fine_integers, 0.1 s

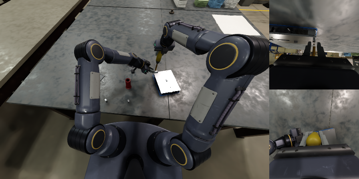R 620 -104 230, 38 7 -92, 16 -99 -1, 34. L 602 -80 74, 22 -73 -64, 96 28 0, 20. Base. Camera 41 7 691, 51 5 -86, 11 -99 0
61957,-10403,22968,-30362,-2358,-6041,3418,60187,-7973,7420,14117,18919,-6585,2005,0,0,0

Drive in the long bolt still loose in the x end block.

61966,-10425,22185,-30361,-2357,-6039,37,60184,-7976,7421,14120,18908,-6577,2005,0,1,0
